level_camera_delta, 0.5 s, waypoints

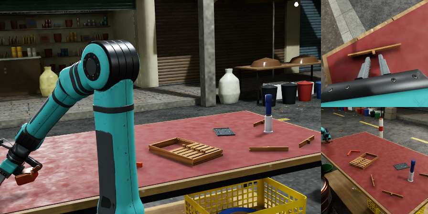R -621 493 1239, -63 77 -4, -6 0 100, 24. Base. Camera 532, -1 19 98, 100 5 0

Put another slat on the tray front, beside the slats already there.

R493506499500501501500 B500500500
